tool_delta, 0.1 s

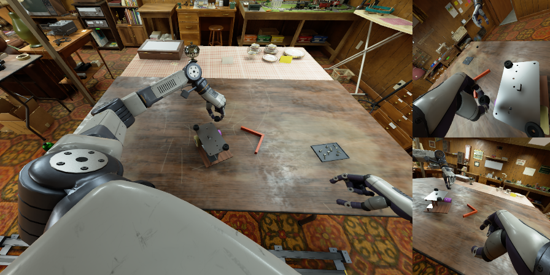R 407 449 139, -46 86 22, 0 -25 97, 28, tips 15 17 125, 15 76 125, 6 43 74, -10 40 66, -21 39 60. L 50 478 491, 10 99 -3, -92 11 38, 10, tips 15 -30 124, 16 -65 125, 7 -45 63, -10 -43 56, -22 -42 51. Base. Head 32 52. Camera 625, 0 79 61, 100 0 0

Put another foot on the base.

R483489496511483497501t500500500i500500500m500500500r500500500l500500500 L489519512492501497490t501485496i502515496m500500500r499500500l501501501 B500500500
